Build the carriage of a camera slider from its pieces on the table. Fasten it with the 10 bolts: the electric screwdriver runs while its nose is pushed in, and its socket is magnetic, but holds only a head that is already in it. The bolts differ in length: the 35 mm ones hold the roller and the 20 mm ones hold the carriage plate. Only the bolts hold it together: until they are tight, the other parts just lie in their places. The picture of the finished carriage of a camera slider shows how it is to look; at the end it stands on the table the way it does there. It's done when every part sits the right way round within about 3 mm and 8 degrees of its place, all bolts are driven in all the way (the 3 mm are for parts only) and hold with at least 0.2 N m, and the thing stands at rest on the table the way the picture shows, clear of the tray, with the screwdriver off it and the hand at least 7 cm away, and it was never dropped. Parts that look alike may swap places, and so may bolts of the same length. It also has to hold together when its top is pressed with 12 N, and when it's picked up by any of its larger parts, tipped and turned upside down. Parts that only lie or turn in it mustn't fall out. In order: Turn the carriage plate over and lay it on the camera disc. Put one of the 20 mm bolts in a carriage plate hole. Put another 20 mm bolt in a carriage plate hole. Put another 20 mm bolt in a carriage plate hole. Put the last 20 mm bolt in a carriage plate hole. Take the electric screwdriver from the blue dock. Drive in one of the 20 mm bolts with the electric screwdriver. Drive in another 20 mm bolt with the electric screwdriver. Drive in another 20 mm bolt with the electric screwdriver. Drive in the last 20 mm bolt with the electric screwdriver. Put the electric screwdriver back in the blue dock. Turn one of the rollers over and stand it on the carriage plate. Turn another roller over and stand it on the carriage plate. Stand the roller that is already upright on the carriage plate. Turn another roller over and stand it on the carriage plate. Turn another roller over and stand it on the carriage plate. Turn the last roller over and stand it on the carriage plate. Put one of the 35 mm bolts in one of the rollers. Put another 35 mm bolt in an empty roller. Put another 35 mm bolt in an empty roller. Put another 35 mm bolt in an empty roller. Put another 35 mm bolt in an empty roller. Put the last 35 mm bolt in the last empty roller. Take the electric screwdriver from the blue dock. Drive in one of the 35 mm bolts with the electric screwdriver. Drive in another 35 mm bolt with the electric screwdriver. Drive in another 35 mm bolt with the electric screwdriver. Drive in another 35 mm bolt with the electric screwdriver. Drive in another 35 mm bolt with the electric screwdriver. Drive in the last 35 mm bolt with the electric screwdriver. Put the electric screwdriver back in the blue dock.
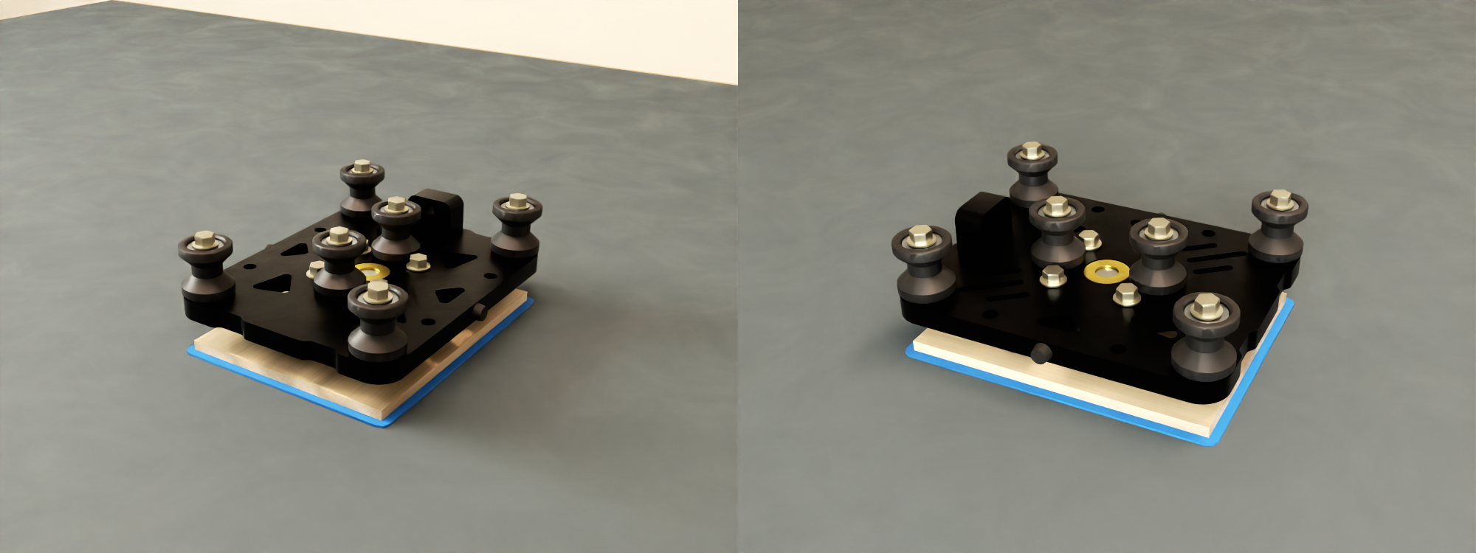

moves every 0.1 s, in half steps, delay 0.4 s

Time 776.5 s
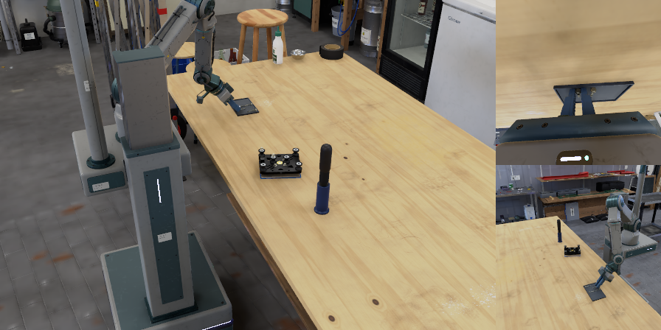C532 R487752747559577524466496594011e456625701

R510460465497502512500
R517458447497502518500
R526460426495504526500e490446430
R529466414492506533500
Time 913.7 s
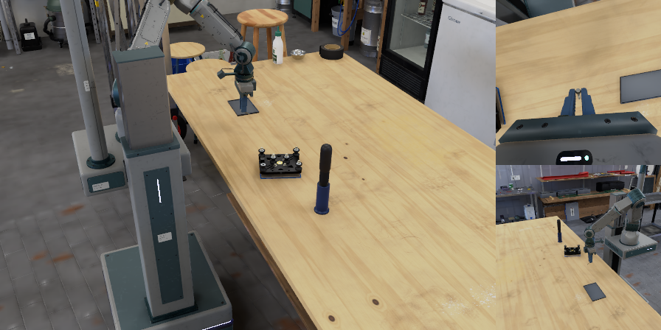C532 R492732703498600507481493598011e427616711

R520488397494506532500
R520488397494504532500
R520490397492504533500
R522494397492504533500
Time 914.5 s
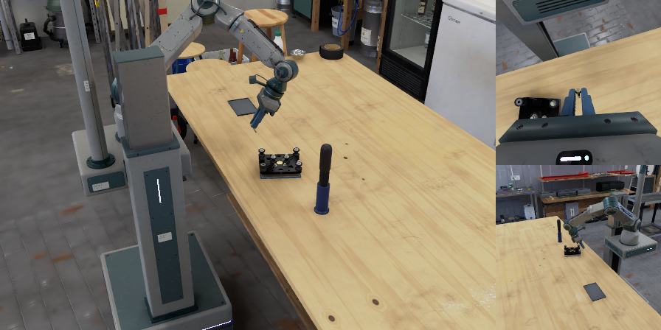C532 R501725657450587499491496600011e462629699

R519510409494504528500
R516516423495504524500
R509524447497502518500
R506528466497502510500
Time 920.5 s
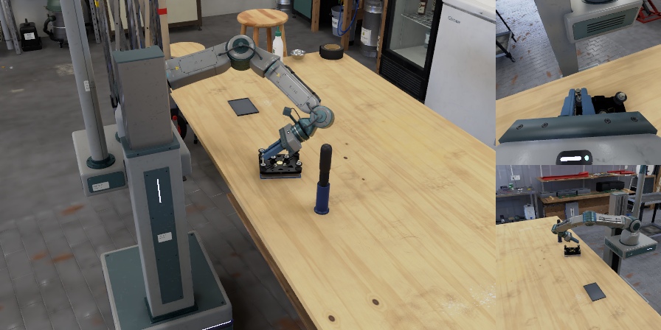C532 R508733620420560497499503600011e492660671

R498504500
R498504500
R500504500
R500506500
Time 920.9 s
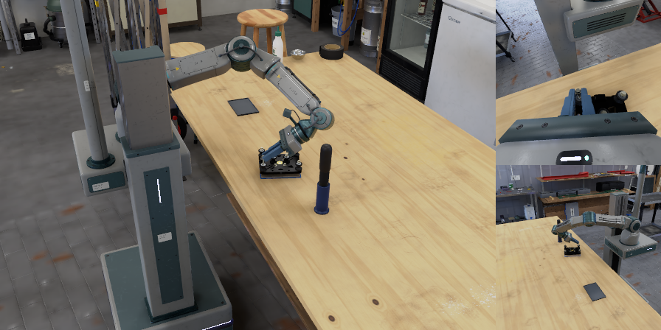C532 R508734620420560497498503600011e492661671

R502504500
R502504500
R502504500
R500506502
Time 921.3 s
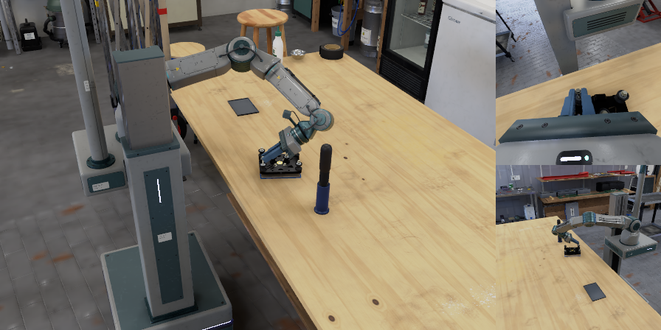C532 R508735620420560497498503600011e492661671

R498506502
R498506502
R498504500
R498504500
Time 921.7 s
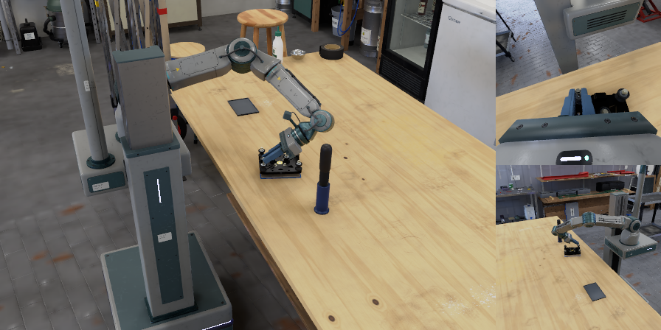C532 R509736620420560497498503600011e493662671

R500504498
R500504498
hold
hold
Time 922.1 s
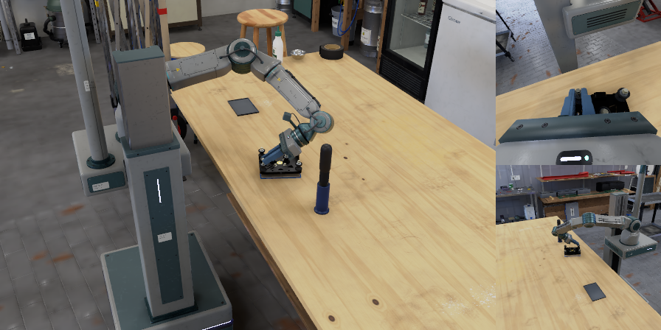C532 R508737620420560497499503600011e493663671

hold
Re501512510
hold
R500500502
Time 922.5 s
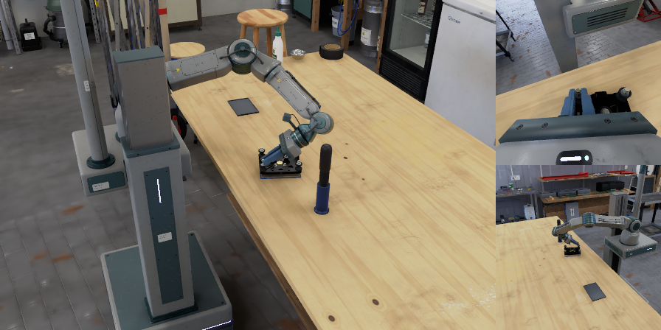C532 R508738620420560497499503600011e493663671

hold
hold
hold
hold
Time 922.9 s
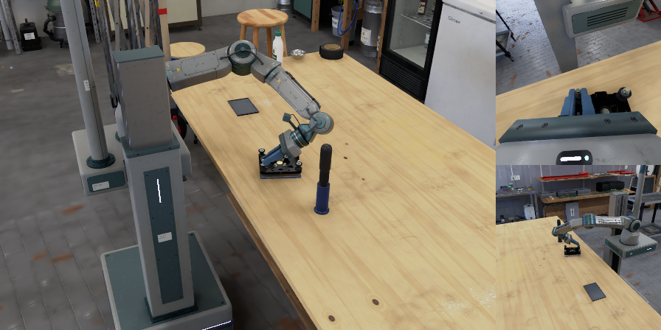C532 R508738620420560497499503600011e493664672

R500498500
hold
R498498502
R498500502
R500502500
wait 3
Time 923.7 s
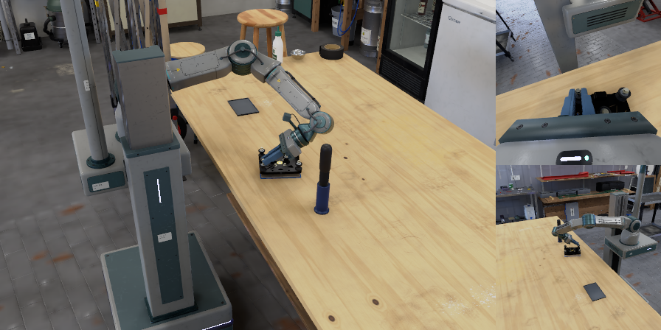C532 R508738620420560497499503600011e493664672

hold
hold
hold
R500500500500500500514
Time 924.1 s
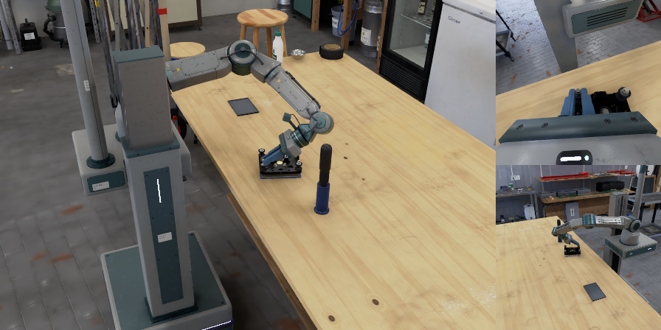C532 R508738620420560497498503600011e493664672

R500500500500500500506
hold
hold
hold
hold
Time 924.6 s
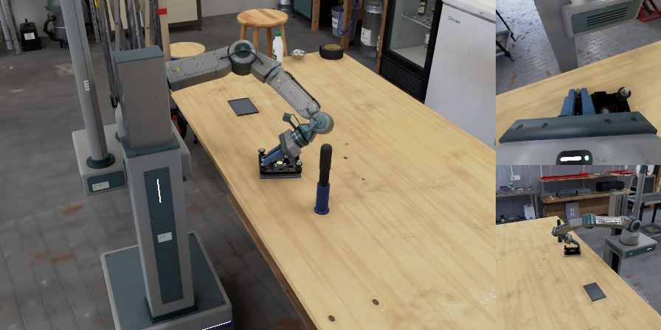C532 R508738620420560497498503600024e493664672

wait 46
R498500500500500500509
hold
R498502500500500500511
R496508500
R492512498
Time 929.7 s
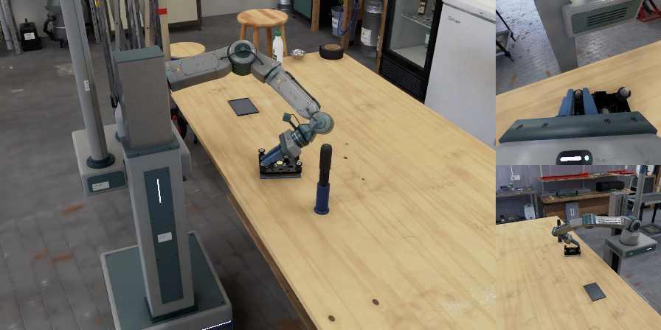C532 R508738620420560497498503600017e493664672

R492512498
R494508500502498500500
R496506500
R498502500500500500500
